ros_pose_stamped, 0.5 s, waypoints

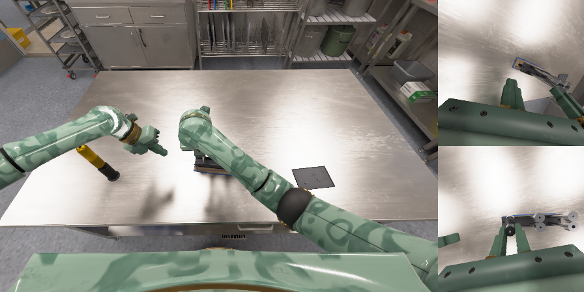R 458 59 928, 37 2 -93, 5 -100 0, 18. L 459 202 902, 5 -50 -86, 9 -86 51, 0. Base. Head 0 55. Camera 116 0 1431, 57 0 -82, 0 -100 0
right_pose: {position: {x: 0.4577, y: 0.0593, z: 0.9282}, orientation: {x: -0.982, y: -0.024, z: -0.186, w: 0.006}}
right_gripper: {position: 0.0178}
left_pose: {position: {x: 0.4591, y: 0.2025, z: 0.9024}, orientation: {x: 0.964, y: 0.052, z: 0.014, w: 0.261}}
left_gripper: {position: 0.0000}
base: {forward: 0.0000, left: 0.0000, turn_left: 0.000}
head: {pan: 0.000, tilt: 0.958}

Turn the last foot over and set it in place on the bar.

right_pose: {position: {x: 0.4563, y: 0.0596, z: 0.9296}, orientation: {x: -0.995, y: -0.025, z: -0.100, w: 0.002}}
right_gripper: {position: 0.0000}
left_pose: {position: {x: 0.4599, y: 0.2027, z: 0.9022}, orientation: {x: 0.964, y: 0.052, z: 0.014, w: 0.261}}
left_gripper: {position: 0.0003}
base: {forward: -0.0001, left: 0.0000, turn_left: 0.000}
